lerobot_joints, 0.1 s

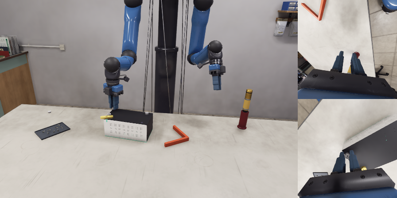R joints 3 18 85 0 -103 25, 542 -241 117, 1 0 -100, 47 88 0, 17. L joints 15 -14 134 0 -94 47, 408 301 202, 42 11 -90, -81 49 -31, 26. Torso joints 735. Base. Camera 1563 54 609, -91 -10 -39, -11 99 1
{"right_j1.pos": 3.1, "right_j2.pos": 17.6, "right_j3.pos": 85.5, "right_j4.pos": 0.0, "right_j5.pos": -103.1, "right_j6.pos": 24.8, "right_grip.pos": 18, "left_j1.pos": 14.9, "left_j2.pos": -14.3, "left_j3.pos": 134.0, "left_j4.pos": -0.1, "left_j5.pos": -93.6, "left_j6.pos": 46.8, "left_grip.pos": 27, "t1.pos": 735.3, "forward.pos": 0.0, "left.pos": 0.0, "turn_left.pos": 0.0}

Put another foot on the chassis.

{"right_j1.pos": 3.1, "right_j2.pos": 17.7, "right_j3.pos": 84.9, "right_j4.pos": 0.0, "right_j5.pos": -102.7, "right_j6.pos": 24.8, "right_grip.pos": 12, "left_j1.pos": 14.9, "left_j2.pos": -14.3, "left_j3.pos": 134.0, "left_j4.pos": -0.1, "left_j5.pos": -93.6, "left_j6.pos": 46.8, "left_grip.pos": 27, "t1.pos": 735.3, "forward.pos": 0.1, "left.pos": 0.1, "turn_left.pos": 0.0}
